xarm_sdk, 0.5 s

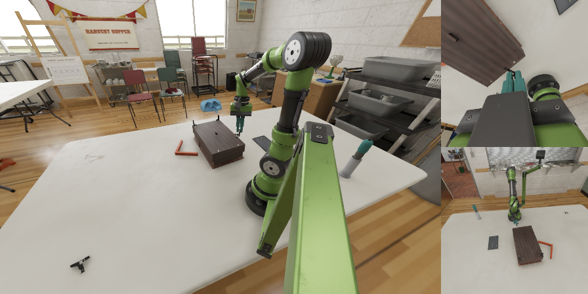R 194 -198 189, -5 12 -99, -95 -31 1, 6. Camera 16 421 561, 33 -73 -60, -91 -41 0
arm.set_servo_cartesian([194.1, -198.2, 188.9, 179.4, 7.3, -71.9])
arm.set_gripper_position(57)

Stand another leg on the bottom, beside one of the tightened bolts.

arm.set_servo_cartesian([174.2, -220.3, 154.0, 179.4, 7.8, -84.6])
arm.set_gripper_position(0)
